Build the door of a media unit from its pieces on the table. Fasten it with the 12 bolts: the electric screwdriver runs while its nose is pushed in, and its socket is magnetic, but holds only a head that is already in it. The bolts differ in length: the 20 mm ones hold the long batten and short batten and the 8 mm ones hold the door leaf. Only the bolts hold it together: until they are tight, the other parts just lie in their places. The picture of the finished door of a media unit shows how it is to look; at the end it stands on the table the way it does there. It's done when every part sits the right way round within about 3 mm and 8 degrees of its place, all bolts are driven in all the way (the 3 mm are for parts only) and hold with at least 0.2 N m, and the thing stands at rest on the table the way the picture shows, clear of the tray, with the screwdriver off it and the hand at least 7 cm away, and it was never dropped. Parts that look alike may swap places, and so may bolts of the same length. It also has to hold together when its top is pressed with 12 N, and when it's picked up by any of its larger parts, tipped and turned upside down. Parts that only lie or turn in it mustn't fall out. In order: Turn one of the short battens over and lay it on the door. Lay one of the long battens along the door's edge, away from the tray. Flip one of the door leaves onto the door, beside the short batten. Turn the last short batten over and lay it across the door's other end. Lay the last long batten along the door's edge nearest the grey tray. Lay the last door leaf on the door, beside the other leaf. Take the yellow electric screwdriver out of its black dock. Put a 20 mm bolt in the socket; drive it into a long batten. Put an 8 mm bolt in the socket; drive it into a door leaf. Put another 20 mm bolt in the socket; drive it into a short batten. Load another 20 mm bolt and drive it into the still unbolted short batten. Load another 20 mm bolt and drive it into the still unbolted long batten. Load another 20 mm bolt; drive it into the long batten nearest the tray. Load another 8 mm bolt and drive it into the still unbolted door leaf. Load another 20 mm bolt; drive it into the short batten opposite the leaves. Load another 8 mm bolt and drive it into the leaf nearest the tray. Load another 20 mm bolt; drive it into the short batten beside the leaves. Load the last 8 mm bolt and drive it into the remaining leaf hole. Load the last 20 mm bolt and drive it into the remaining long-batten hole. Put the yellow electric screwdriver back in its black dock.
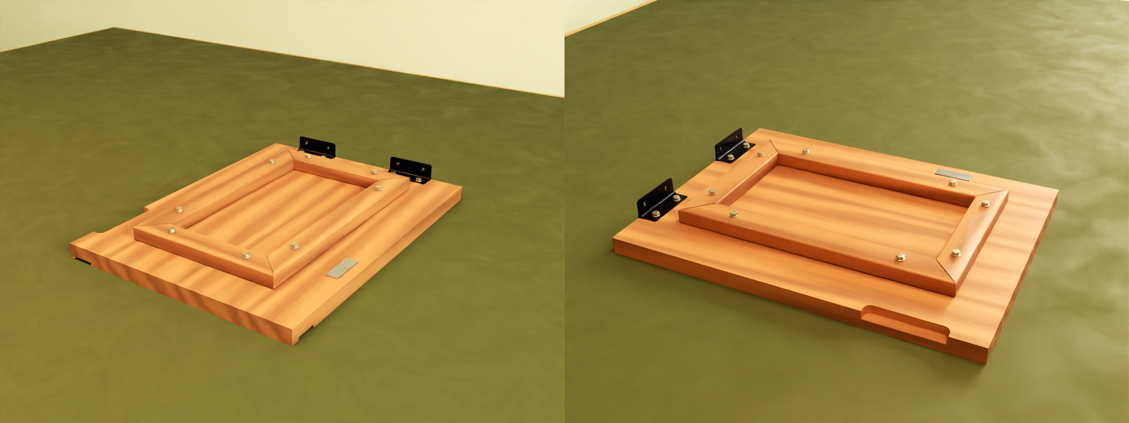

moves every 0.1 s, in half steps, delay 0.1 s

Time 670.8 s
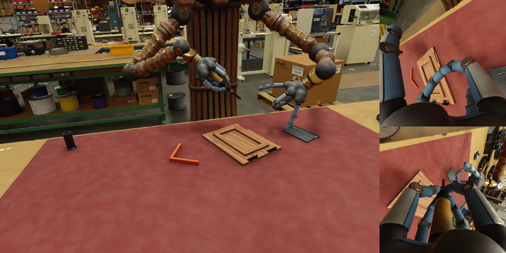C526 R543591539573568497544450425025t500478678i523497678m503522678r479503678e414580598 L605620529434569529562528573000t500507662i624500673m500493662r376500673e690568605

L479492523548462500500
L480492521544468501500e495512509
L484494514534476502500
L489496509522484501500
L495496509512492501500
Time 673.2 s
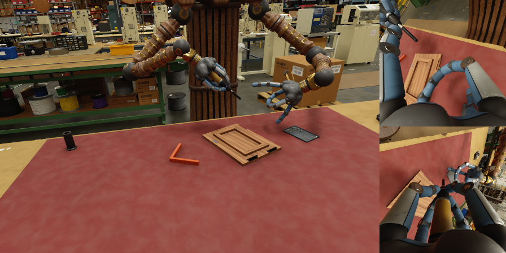C526 R543591539573568497544450425025t500478678i523497678m503522678r479502678e414580599 L598617535422554532529485594000t500507662i624500673m500493662r376500673e689573610

R520496502 L500498504496494500500
R534498502 L502498504496494500500
R552498500 L500500504496494500500
R566498496
R570496498 L500498502498498500500
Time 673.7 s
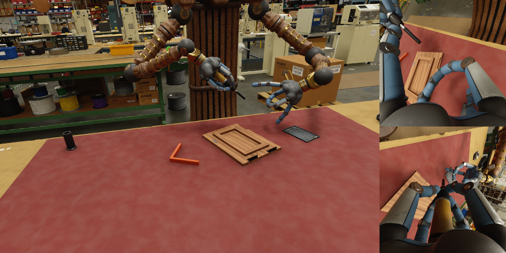C526 R553591538573568497544450425025t500478678i523498678m503522678r479502678e421582589 L598617535420554526524489596000t500507662i624500673m500493662r376500673e690575614

R566496498e544504444
R554498497
R540498499i462500473
R526496499
R514496500
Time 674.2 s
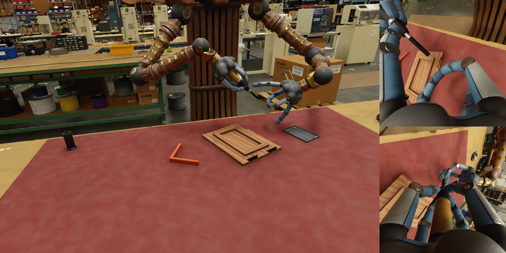C526 R567591537573569497544450425025t500478678i523498678m503522678r479502678e429583579 L598617535420555526524490597000t500507662i624500673m500493662r376500673e690575615

hold
R500498502
hold
hold
R498496502
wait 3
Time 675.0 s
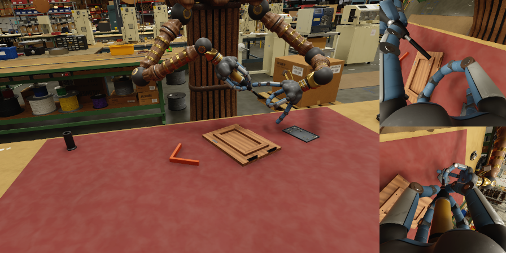C526 R569590537573568497544450425025t500478678i523497678m503522678r479502679e430583578 L598617535420555526524490597000t500507662i624500673m500493662r376500673e690575615

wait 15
Rr537498475
hold
hold
Rr537498474
L494496503500498500500i501500499r499500499
L488490503t500498499i502500498r498500499
L482482504498496500500i504500498r497500498
L480478504496494500500i504500498m500502499r497500498
L481478506i504500498r497500498e504496503
L482482504498496500500r497500498
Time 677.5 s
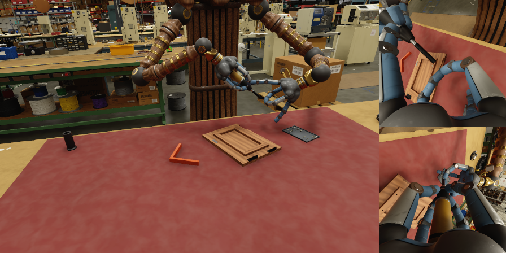C526 R569590537573568497544450425025t500478678i523497678m503522678r479502679e430583578 L594614535419555522521491597000t500507662i628500671m500493662r373500671e691575616

L488488503498498500500i502500499m500502498
L494492503i502500499r498500499
L496496502
L496498502t500499499i501500499r499500499
L494500503
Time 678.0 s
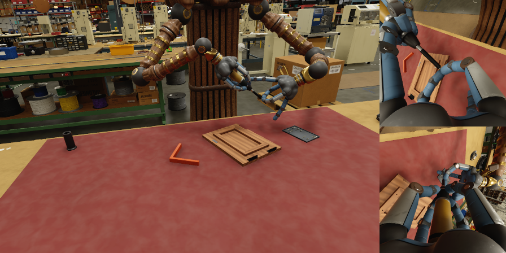C526 R569590537573568497544450425025t500478678i523497678m503522678r479502678e430583578 L592612535419555521519492598000t500507662i630500669m499493662r370500669e691575617

Lr499500499
L496500502
L496498502
L496496502
L496496502
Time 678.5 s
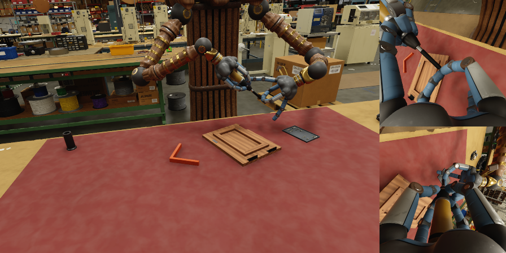C526 R569590537573568497544450425025t500478678i523497678m503522678r479502679e430583578 L591612535419555521520492598000t500507662i631500669m499493662r369500669e691575617

L496496502504506500500
L496496502508512499500
L496498500510514499500
L496498500508510499500
L498498502496496500500
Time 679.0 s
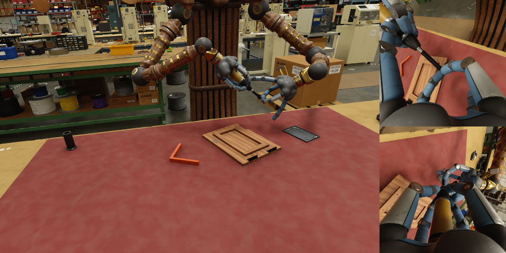C526 R569590537573569497544450425025t500478678i523497678m503522678r479502679e430583578 L591611536421554530527486595000t500507662i631500669m499492662r369500669e689573609

L498498504486482502500
L499498508482474502500e512526569
L499498506484476502500
L498498502492490501500
L498500500504504500500
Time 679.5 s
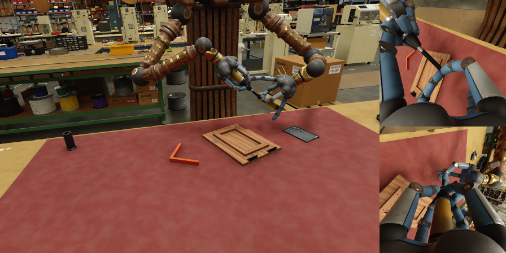C526 R569590537573569497544450425025t500478678i523497678m503522678r479502679e430583578 L591611536417555511511498599000t500507662i631500669m500492662r369500669e691578623

R500500500 L498500498510512499500
L498500498510514499500
hold
hold
hold
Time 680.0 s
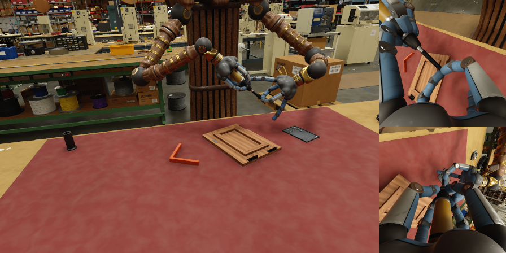C526 R569591537573569497544450425025t500478678i523497678m503522678r479502679e430583578 L591612535419555520519492598000t500507662i631500669m500492662r369500669e691575617

hold
Lm501503499
hold
Li501500500m501502499r499500500
Lt500499499i502500499m501501499r498500499
L498500502i503500498r497500498
L500502502i503500498r497500498
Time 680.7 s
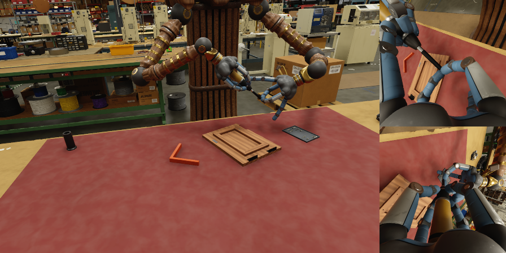C526 R569590537573569497544450425025t500478678i523497678m503522678r479502679e430583578 L591611535419555520519492598000t500507662i632500668m500493663r368500668e691575617

L506504501i503500498r497500498
L512510503
L518514502i501500499
L522518499r499500499
L522518499i501500499m499502499
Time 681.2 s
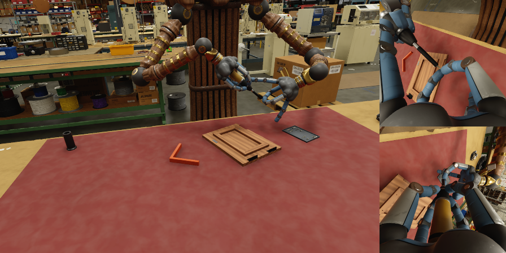C526 R570590537573568497544450425025t500478678i523497678m503522678r479502679e431583578 L594614535419555520519492598000t500507663i635500666m501492663r365500666e691576618

L516516500
L510508501500502500500
L504502502
hold
hold
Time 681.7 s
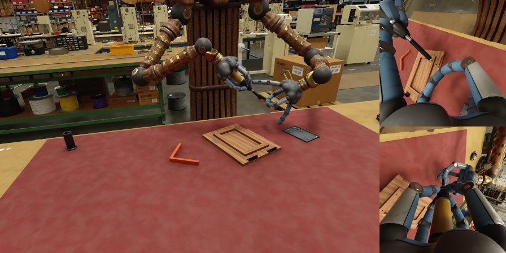C526 R569590537573568497544450425025t500478678i523497678m503522678r479502678e431583578 L598617535419555521520492598000t500507662i636500665m500493662r364500665e691577619

hold
hold
hold
hold
Ri461501473
hold
hold
hold
hold
hold
hold
Rt501526484
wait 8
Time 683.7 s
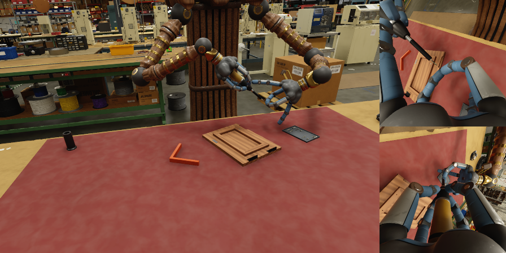C526 R569590537573568497544450425025t500477678i523497678m503522678r479502679e431583578 L598617535419555521520492598000t500507662i636500665m500493662r364500665e691577618

hold
Rr537497474
hold
hold
hold
hold
hold
hold
Rm498464475
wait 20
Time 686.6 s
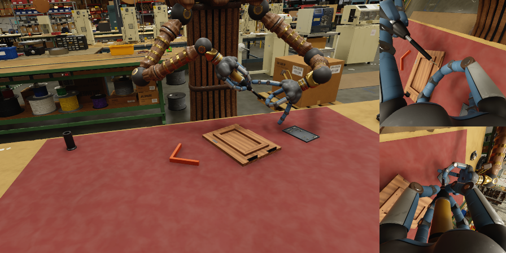C526 R569590537573568497544450425025t500477678i523497678m503522678r479502679e431583578 L598617535419555521520492598000t500507662i636500665m500493662r364500665e691577618

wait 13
Rt501527483r537497473
Rt501527483
Rt501527483
hold
Rt501526483
Rt501526483
Rt501527483
Rt501527483
Rt501527483
Rt501527483
Rt501527483
Rt501526483
Rt501526483
Rt501527483
Rt501527483
Rt501527483
Rt501526483
Rt501526483
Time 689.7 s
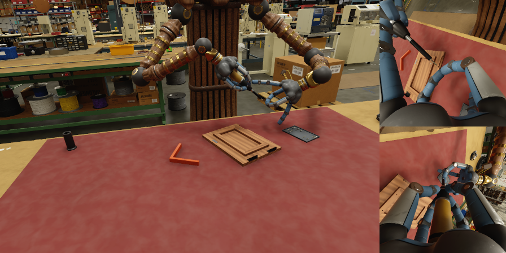C526 R569590537573568497544450425025t500477678i523497678m503522678r479502678e431583578 L598617535419555521520492598000t500507662i636500665m500493662r364500665e691577618

Rt501527483
Rt501527483
Rt501527483
Rt501526483
Rt501526483
Rt501527483
Rt501527483
Rt501527483
Rt501526483
Rt501526483
Rt501527483
Rt501527483
Rt501527483
Rt501526483
Rt501526483
Rt501527483
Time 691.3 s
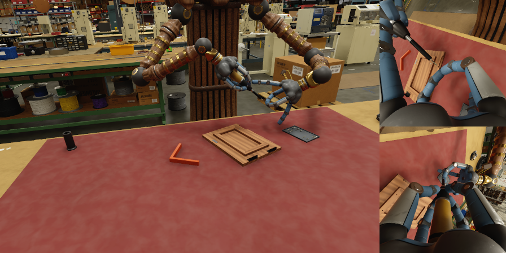C526 R569590537573568497544450425025t500478678i523497678m503522678r479502678e431583578 L598617535419555521520492598000t500507662i636500665m500493662r364500665e691577618

Rt501527483
Rt501527483
Rt501526483
Rt501526483
Rt501527483
Rt501527483
Rt501527483
Rt501526483
R492498503t501526483 L502498502i501500499m500501499r499500499
R482498504t501527483r538498473 L508496501t500502500i505500497m500498500r495500497
R466496504t501527483 L516494500t500505500i508500494m500495500r492500494
R450496506t501527483 L524494499498500498500t500507501i508500493m500493501r492500494e510486499
R442500505499498508500t501526483 L530494498492504497500
R441504499498496518500t501526483 L534498494485510496500r496500496
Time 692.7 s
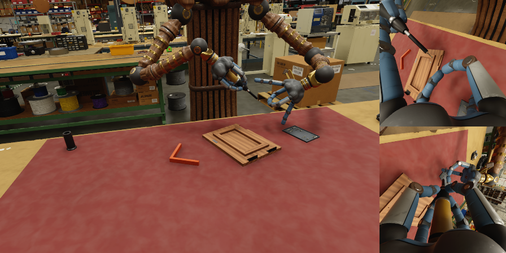C526 R563590537573568497543450425025t500478678i523497678m503522678r479502679e426583583 L601617535419555520520492598003t500512662i643500660m500489662r358500661e692575619

R452510488498492531500t501526483 L535506490475518491500
R471516475497488545500t501527483e502410387 L531512486464528486500
R488518467496486553500t501527483 L524514485460532483500r496500496
R502516468497486555500t501526483 L518516486462534482500e509472475
R507516471499486555500t501526483r538497473 L517514488462534482500
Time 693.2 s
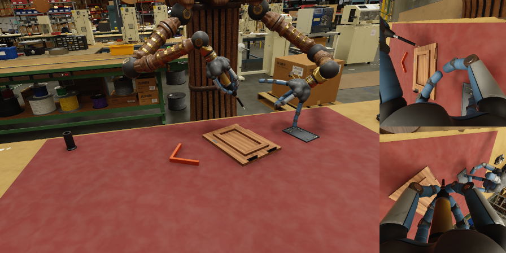C526 R551595533548587500563465431025t500478678i523497678m503522678r479502679e424565565 L610619531429568519539515591009t500514663i646500657m500486663r358500661e695571616

R509520473498486553500t501526483 L517516488459538481500
R507524473498486551500t501526483 L520518485457544479500
R505528477499488540500t501526484 L520520483459550477500e508464467
R502528486499492528500t501526484 L522520481463552474500
R499522494500496514500t501526484 L520520481465554474500
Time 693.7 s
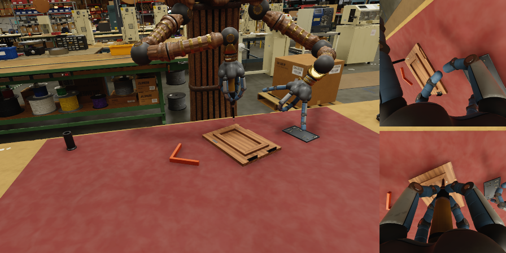C526 R552604525502600503581500441025t500478678i523497678m503522678r479502678e449544536 L617626526453587514578534553009t500514663i646500657m500486663r357500660e698561609

R498514500t501526484e509498495 L518518484467556474500
R496508502t501526484 L518518484471558473500
Rt501526484 L518520482474558471500e496458454
Rt501526484 L518522482478556470500
Rt501526484 L518524484483554472500
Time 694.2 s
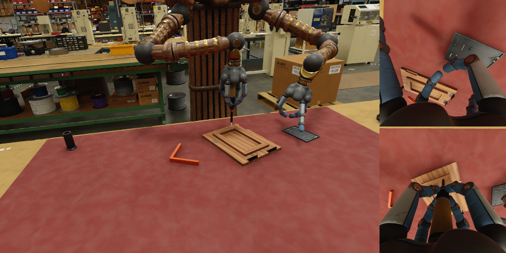C526 R551607524498600503581503442025t500478678i523497678m503522678r479502678e450544536 L624633520482598506598519494009t500514663i646500657m500486663r357500660e698551599

Rt501526484 L515526488487544477500
Rt501526484 L509526491492534483500
Rt501526484 L505522495495520489500
Rt501526484 L502516498497510492500
Rt501526484 L500508502
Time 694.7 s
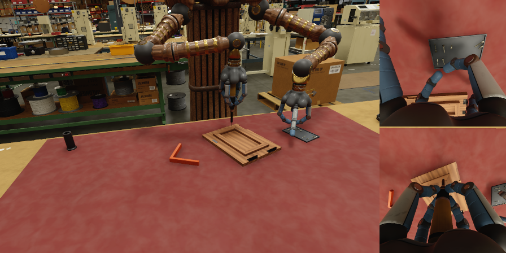C526 R551607524498600503581503442025t500478678i523497678m503522678r479502678e450544536 L628640517499600501592501461009t500514663i646500657m500486663r357500660e695548593

Rt501526484
Rt501526484
Rt501526484
Rt501526484
Rt501526484
Rt501526484
Rt501526484
Rt501526484
Rt501526484
Rt501526484
Rt501526484
Rt501526484m497464476
Rt501526484
Rt501526484
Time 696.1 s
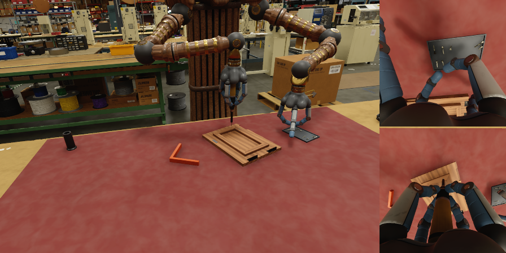C526 R552607524498600503581503442025t500478678i523497678m503522678r479502678e450544536 L628640517500600500592500461009t500514663i646500657m500486663r357500660e695548593

Rt501526483i461501472
Rt501526483
Rt501526484
Rt501526484
Rt501526484
Rt501526483
Rt501526483
Rt501526484
Rt501526484
Rt501526484
Rt501526483
Rt501526483
Rt501526484
Rt501526484
Rt501526484
Rt501526483
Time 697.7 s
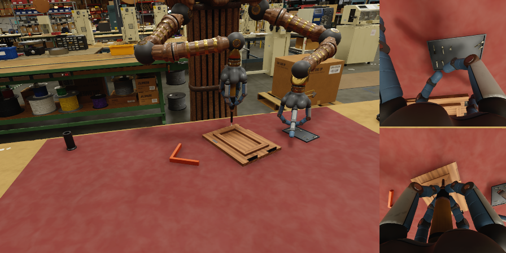C526 R552607524498600503581503442025t500478678i523497678m503522678r479502679e450544536 L628640517500600500592500461009t500514663i646500657m500486663r357500660e695548593

Rt501526483
Rt501526484
Rt501526484
Rt501526484r538496473
Rt501526483
Rt501526483
Rt501526484
Rt501526484
Rt501526484
Rt501526483
Rt501526483
R498500500t501526483
R500502498t501526484
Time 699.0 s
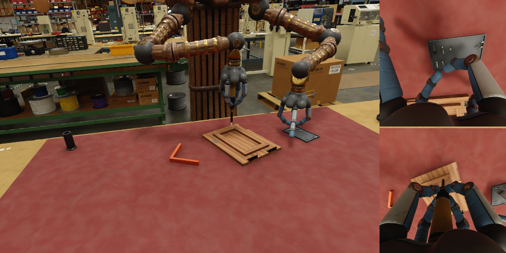C526 R552607524498600503581503442025t500477678i523497678m503521678r479502679e450544536 L628640517500600500592500461009t500514663i646500657m500486663r357500660e695548593

R500506496t501526484
R500506496t501526484
R498504498t501526483
Rt501526483
R498498502t501526483
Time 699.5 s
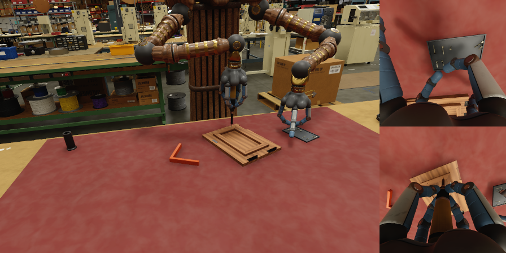C526 R552610523498600503581503442025t500477678i523497678m503521678r479502679e450545536 L628640517500600500592500461009t500514663i646500657m500486663r357500660e695548593

Rt501526484
Rt501526484
Rt501526483
Rt501526483
Rt501526483
Rt501526484
R498498502t501526484
R498500502t501526483
R498502504t501526483r538497472
R498504504t501526483
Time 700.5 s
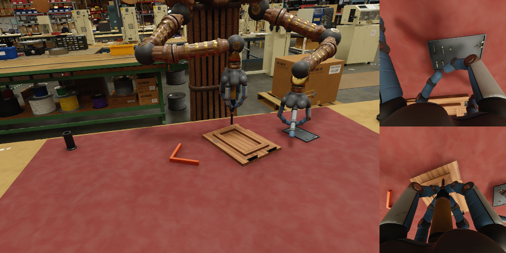C526 R551610523498600503581503442025t500477678i523497678m503521678r479502679e450546536 L628640517500600500592500461009t500514663i646500657m500486663r357500660e695548593

R498502502t501526484
Rt501526484
Rt501526484
Rt501526483
Rt501526483
Rt501526484
Rt501526484
R498498502t501526484
R498502502t501526483
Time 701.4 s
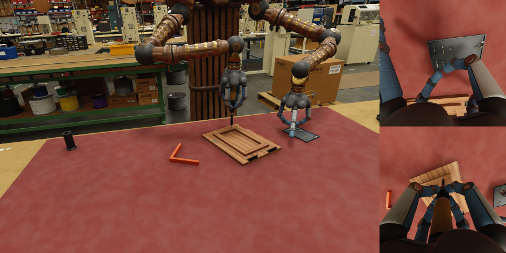C526 R551611523498600503581503442025t500477678i523497678m503521678r479502678e450546536 L628640517500600500592500461009t500514663i646500657m500486663r357500660e695548593

R500504502t501526483
R500506500t501526484
R498508500t501526484
R498506502t501526484
R498504502t501526483
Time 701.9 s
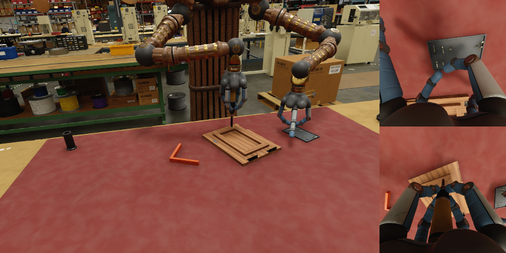C526 R551613523498600503581503442025t500477678i523497678m503521678r479502678e450547537 L628640517500600500592500461009t500514663i646500657m500486663r357500660e695548593

R498504502t501526484
R498506502t501526484
R498508500t501526484
R498510500t501526484
R498510502t501526484
